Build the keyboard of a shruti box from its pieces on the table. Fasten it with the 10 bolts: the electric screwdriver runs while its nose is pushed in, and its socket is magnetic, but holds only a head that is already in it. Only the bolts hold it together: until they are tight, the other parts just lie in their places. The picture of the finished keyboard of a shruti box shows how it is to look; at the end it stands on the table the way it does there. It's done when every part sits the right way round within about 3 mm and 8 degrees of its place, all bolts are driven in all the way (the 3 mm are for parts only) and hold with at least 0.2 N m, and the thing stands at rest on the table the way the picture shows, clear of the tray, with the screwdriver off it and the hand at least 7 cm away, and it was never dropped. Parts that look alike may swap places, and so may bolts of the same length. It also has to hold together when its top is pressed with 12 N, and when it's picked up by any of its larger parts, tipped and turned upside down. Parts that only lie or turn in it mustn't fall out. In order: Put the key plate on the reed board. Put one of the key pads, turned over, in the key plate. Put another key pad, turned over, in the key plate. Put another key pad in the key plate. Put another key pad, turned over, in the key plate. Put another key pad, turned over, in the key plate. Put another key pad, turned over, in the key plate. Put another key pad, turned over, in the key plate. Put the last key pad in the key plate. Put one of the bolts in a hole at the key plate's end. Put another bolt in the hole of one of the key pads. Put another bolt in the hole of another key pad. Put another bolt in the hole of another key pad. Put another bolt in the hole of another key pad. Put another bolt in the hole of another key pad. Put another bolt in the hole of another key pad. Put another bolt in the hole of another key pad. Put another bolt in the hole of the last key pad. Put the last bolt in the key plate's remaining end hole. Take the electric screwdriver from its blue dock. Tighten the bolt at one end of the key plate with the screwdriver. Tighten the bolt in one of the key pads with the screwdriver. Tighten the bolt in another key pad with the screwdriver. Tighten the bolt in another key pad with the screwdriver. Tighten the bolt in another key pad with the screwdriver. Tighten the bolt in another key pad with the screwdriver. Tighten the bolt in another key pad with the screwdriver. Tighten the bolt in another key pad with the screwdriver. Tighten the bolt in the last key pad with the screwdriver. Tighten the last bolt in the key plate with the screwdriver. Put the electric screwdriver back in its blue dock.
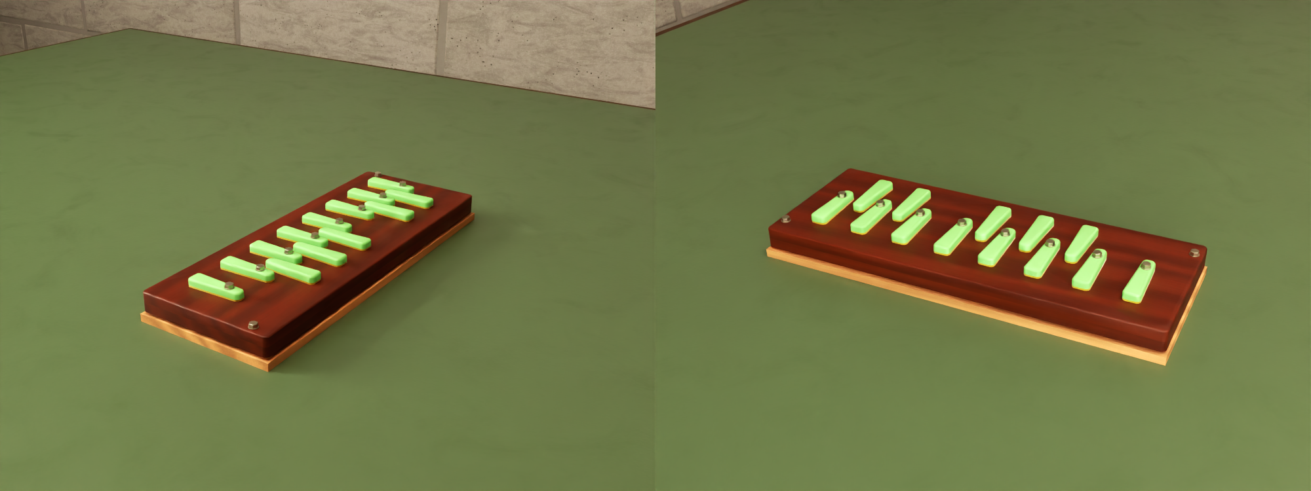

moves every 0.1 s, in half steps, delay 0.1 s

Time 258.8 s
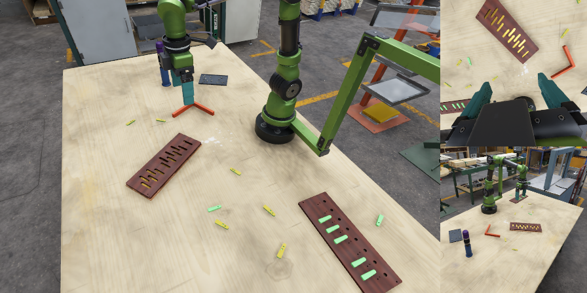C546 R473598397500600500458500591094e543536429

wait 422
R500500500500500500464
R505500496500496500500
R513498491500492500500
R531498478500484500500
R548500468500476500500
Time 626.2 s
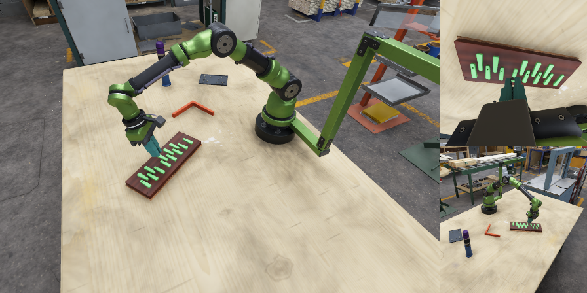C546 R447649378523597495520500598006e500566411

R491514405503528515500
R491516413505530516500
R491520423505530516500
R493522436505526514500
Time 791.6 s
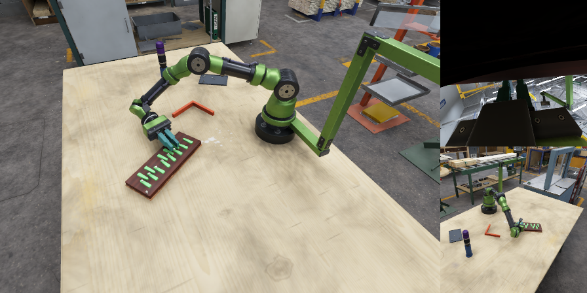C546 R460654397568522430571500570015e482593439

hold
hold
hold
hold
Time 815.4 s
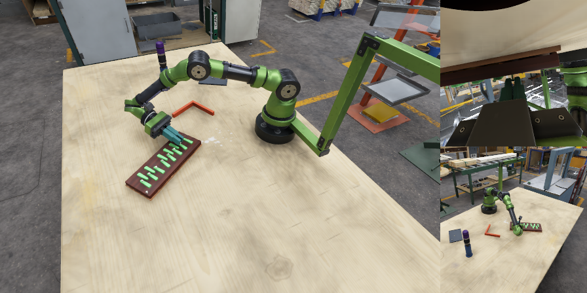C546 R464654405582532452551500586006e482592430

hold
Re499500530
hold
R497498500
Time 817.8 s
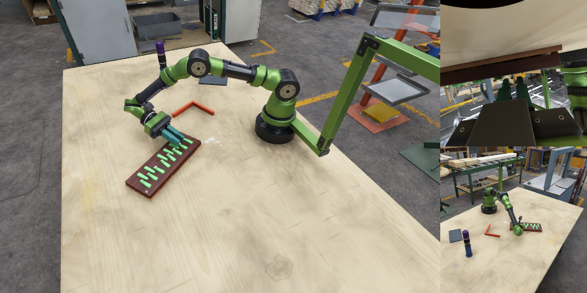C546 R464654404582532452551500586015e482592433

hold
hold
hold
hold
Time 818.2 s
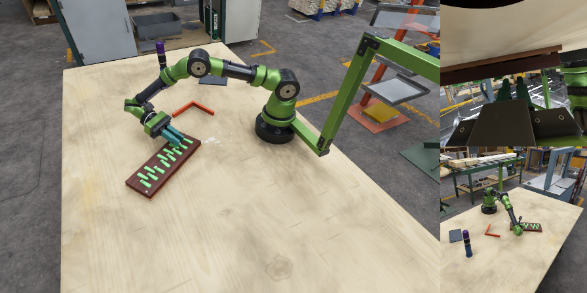C546 R464654404582532452551500586015e482592433

hold
hold
hold
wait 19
R500496500e500498510
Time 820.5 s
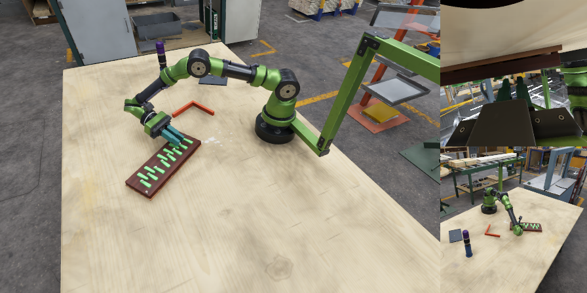C546 R464654404582532452551500586015e482592433

R501492502500502500503
R500484507502508503500
R502476516505518506500
R502468530507532510500
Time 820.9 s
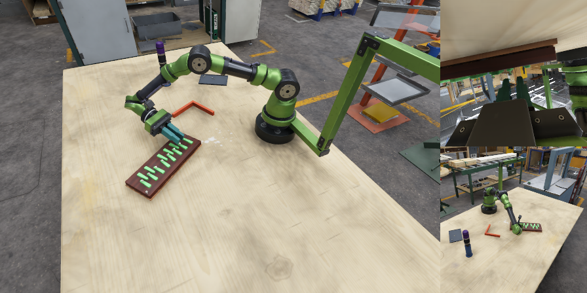C546 R464652405579534449554500584015e483590434

R503466545511544512503
R502472560516554515494
R503478572519560516500
R504484581521562512500
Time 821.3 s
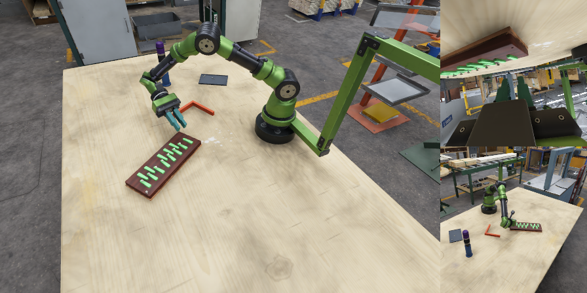C546 R465645416554547430580500561018e490573435

R506488587521562509500
R510490592523562508500
R510494596524560505500
R513496599524558502500
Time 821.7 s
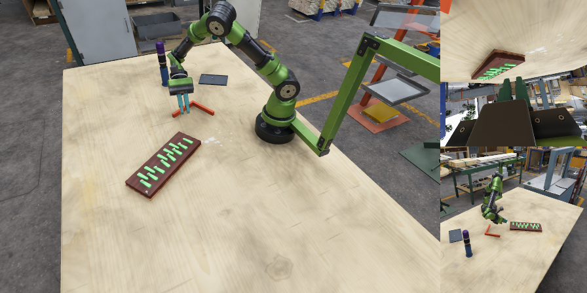C546 R466643435515561422598499518012e500560436

R515498603524558500500
R519500605525560497500
R523502607524562495500e514488495
R525504606524562492500
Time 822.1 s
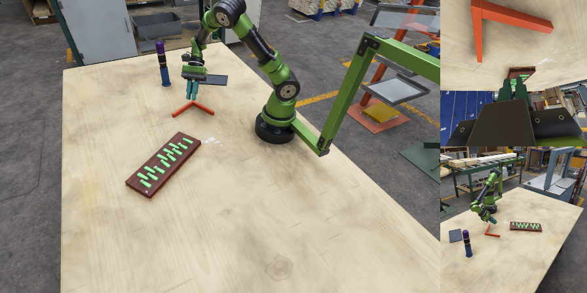C546 R470643457483574435597499474012e506554438

R526508607523562488500
R529508608521562485500
R530510607520562483500
R531512604519562482500
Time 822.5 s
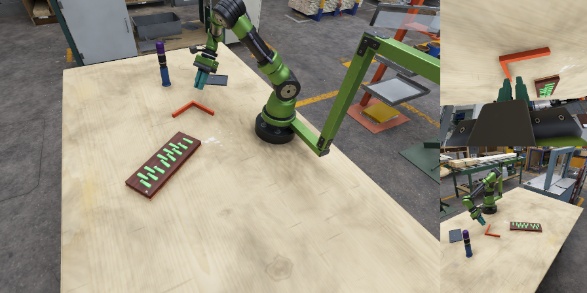C546 R477644483465586464571499429012e504555437

R532514603516562481500e458542500
R533514600514562478500
R532516595511562477500
R531518591508562477500
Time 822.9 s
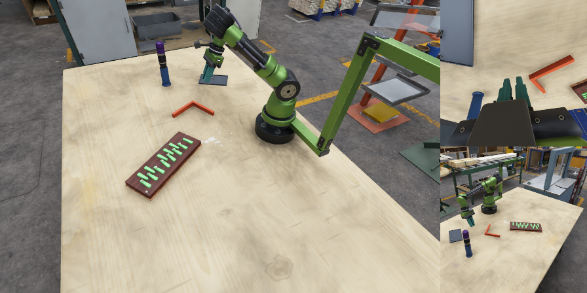C546 R483647502467593486537499407012e498562438

R532520588506562474500
R531522581503562473500
R528526573500562476500
R526532567498560477500e470580544
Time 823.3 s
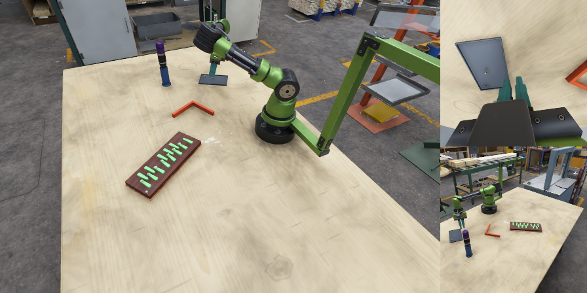C546 R489651520482598501492499400012e489576443

R522534558496558478500
R516534543494548482500
R511532529495536486500
R507524517497522492500
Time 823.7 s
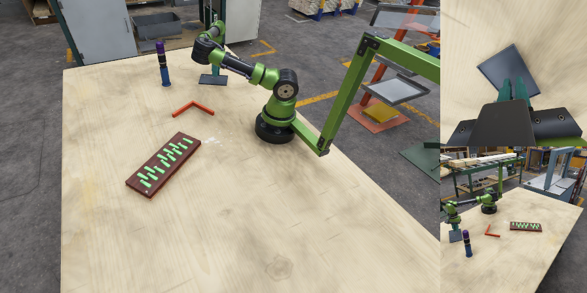C546 R494658531497600501455499411012e485591453

R503514508499512496500
R500506503
hold
hold
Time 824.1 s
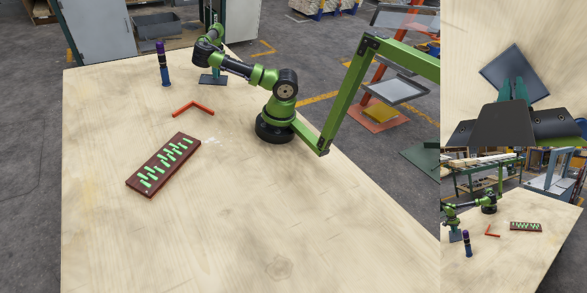C546 R494661533500600500448500415012e484595456

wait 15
R498500501
R492502506
R481504511
R471508518500498503500
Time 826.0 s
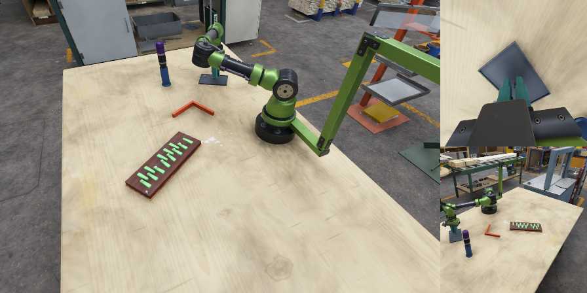C546 R493661533500600500448500415012e484595456

R466510522
R472512516
R483514510
R492514503
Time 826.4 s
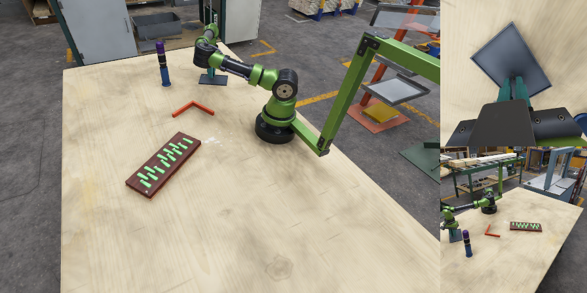C546 R487663537499600500448499414012e485598459

R498512501
R500508500
R500506500500500500488
hold
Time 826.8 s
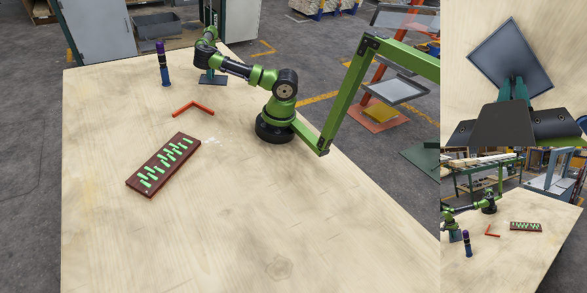C546 R487665537499600500448499414012e485600460

hold
hold
hold
hold
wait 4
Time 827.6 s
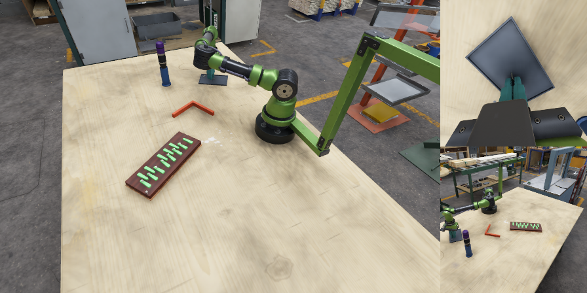C546 R487666537499600500448499414006e484600460

hold
Re520430510
hold
hold
hold
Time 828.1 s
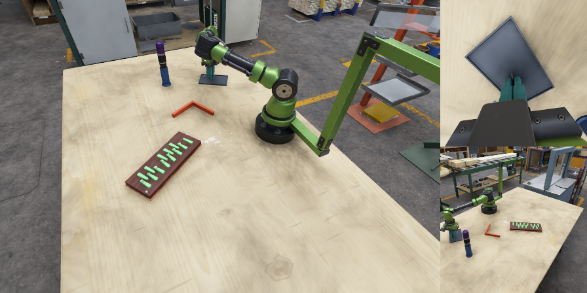C546 R486666537499600500448499414006e487591461

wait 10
R500500500
R500498500
R499490498500498500500
R498476494501492502500
R495462484504484505500
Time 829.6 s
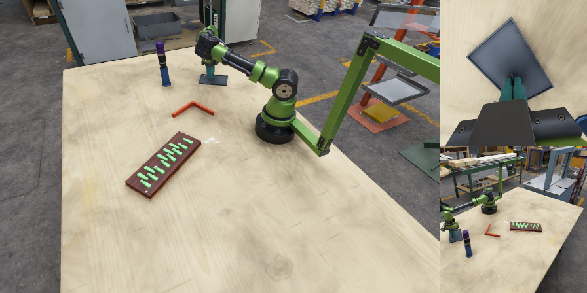C546 R486664537499600500449499414006e487590461

R492450469504472509500
R486446451505462514500
R481448430506452518500
R478456415502446520500
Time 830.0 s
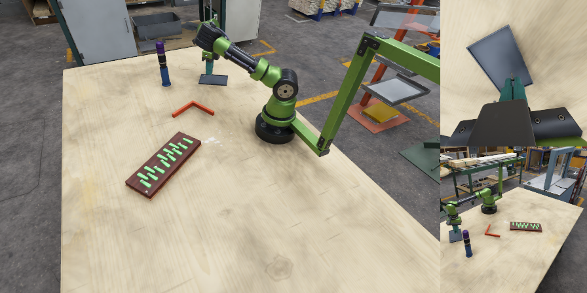C546 R484654529490600503470500405006e489580453

R476466409501444519500
R475474404498446518500
R474478403497448520500e544442451
R476482402496450518500
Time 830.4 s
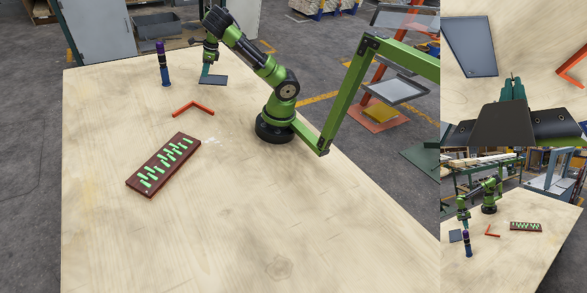C546 R479647509476597497510499401006e497563440

R476486399495452516500
R475490397493452517500
R477492396490452517500
R478496395489452515500
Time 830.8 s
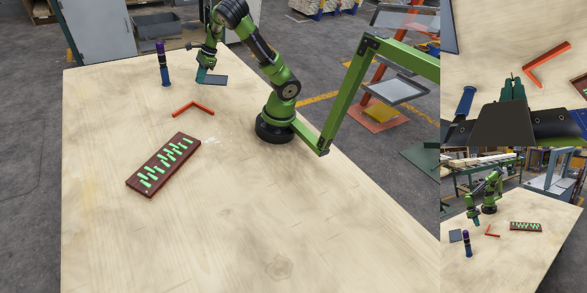C546 R474644488466593483544500410006e507553432

R481498395489454515500
R483498394488454514500
R485498395487454512500
R487500396485454511500
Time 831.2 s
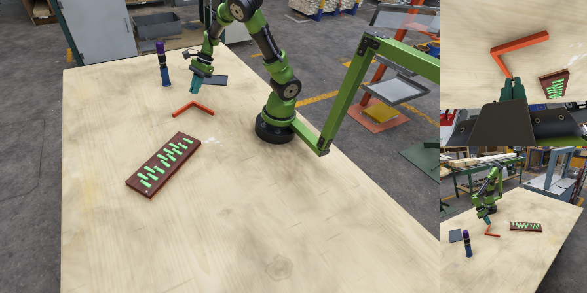C546 R470643462467586462575500434006e517546429

R488502395485454511500
R491504395484454509500
R493506394483454507500
R494510396482452506500e475516486
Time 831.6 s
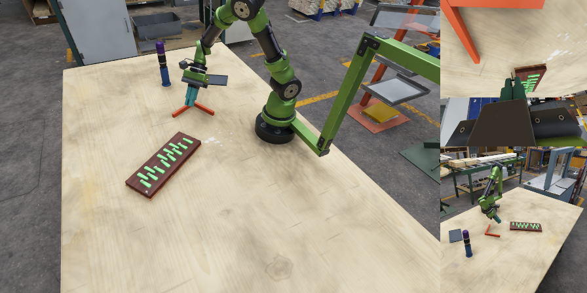C546 R468644443476580445591500459006e518546429

R497514396481450504500
R498518402480448502500
R500520411480448502500
R501522423481452501500
